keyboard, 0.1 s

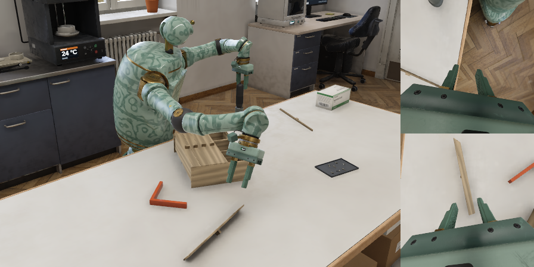R 117 702 1179, -29 87 -41, -81 0 58, 46. L 216 680 2116, 0 100 -1, -64 0 77, 40. Base. Camera 834, 0 41 91, 100 0 0

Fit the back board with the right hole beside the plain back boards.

R> f19
